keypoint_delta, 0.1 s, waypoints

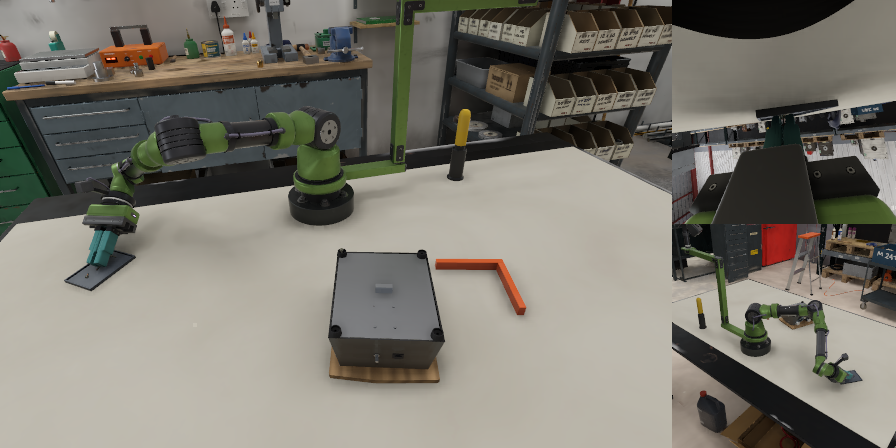R -531 484 615, -9 53 -84, 99 0 -10, 6. Camera 505, -2 56 83, 100 4 0

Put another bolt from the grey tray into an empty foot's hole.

R503496498504500500492500500
